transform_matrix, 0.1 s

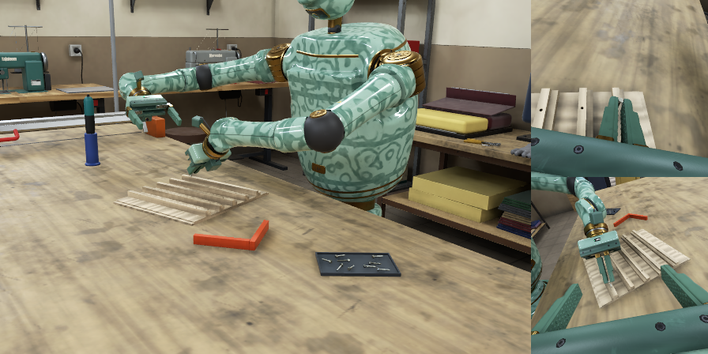R 534 -278 166, 0 92 -40, 100 0 0, 110. L 488 -160 47, 6 -78 -62, -100 -8 0, 6. Base. Camera 1206 1175 439, -57 -78 -26, -81 58 2
right matrix: 0.001 1.000 0.000 0.534 0.397 0.000 0.918 -0.278 0.918 -0.001 -0.397 0.166; gripper: 0.110
left matrix: 0.054 -0.996 0.065 0.488 -0.621 -0.085 -0.779 -0.160 0.782 0.002 -0.623 0.047; gripper: 0.006
base: 0.000 0.000 0.000

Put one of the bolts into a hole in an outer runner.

right matrix: 0.001 1.000 -0.001 0.534 0.397 0.000 0.918 -0.277 0.918 -0.001 -0.397 0.166
left matrix: 0.055 -0.996 0.064 0.488 -0.621 -0.084 -0.779 -0.160 0.782 0.003 -0.623 0.045; gripper: 0.000
